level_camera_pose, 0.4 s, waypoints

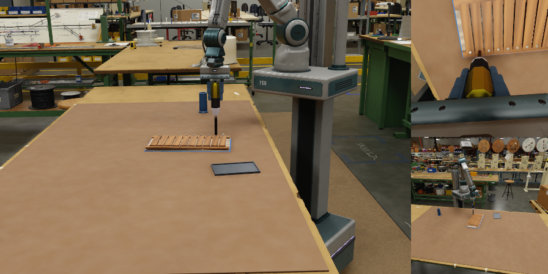R 31 372 1793, 0 100 0, -100 0 8, 33. Base. Camera 547, -1 28 96, 100 2 0
R508593698500600500400500508033 B500500500

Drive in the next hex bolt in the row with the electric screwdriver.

R508594698500600500400500508023
